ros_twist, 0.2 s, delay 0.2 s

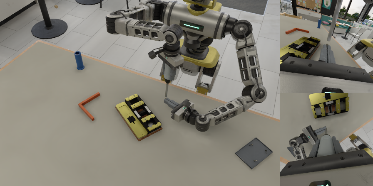R 379 -1 1039, 0 0 -100, -50 -87 0, 38. L 383 9 868, -34 -93 -12, -94 34 0, 2. Base. Camera 1163 249 1799, -61 -30 -74, -45 89 0

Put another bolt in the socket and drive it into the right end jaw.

right_twist: {linear: {x: 0.002, y: -0.001, z: -0.020}, angular: {x: 0.00, y: 0.00, z: 0.00}}
right_gripper: {position: 0.028}
left_twist: {linear: {x: 0.000, y: 0.000, z: 0.000}, angular: {x: 0.00, y: 0.00, z: 0.00}}
left_gripper: {position: 0.000}
cmd_vel: {linear: {x: 0.000, y: 0.000}, angular: {z: 0.00}}
